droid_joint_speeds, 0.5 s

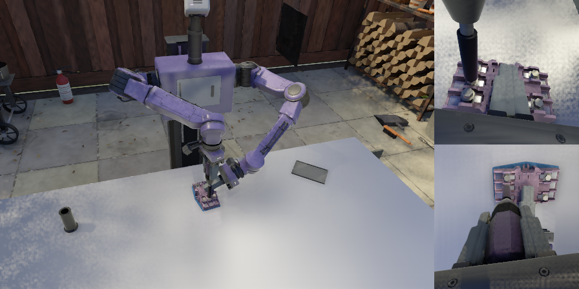R joints 123 17 58 84 -29 -90 -25, 534 -61 170, 0 0 -100, -97 -25 0, 34. L joints 98 29 52 96 32 -27 64, 494 -60 50, 4 -91 -41, -100 -5 0, 0. Torso joints 651. Base. Camera 1320 -309 958, -74 25 -62, 29 96 4

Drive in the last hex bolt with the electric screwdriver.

[-0.05, -0.03, 0.11, -0.06, 0.00, -0.11, -0.37, 1.00, 0.00, 0.00, 0.00, 0.00, 0.00, 0.00, 0.00, 1.00, 0.000, 0.000, 0.000, 0.000]
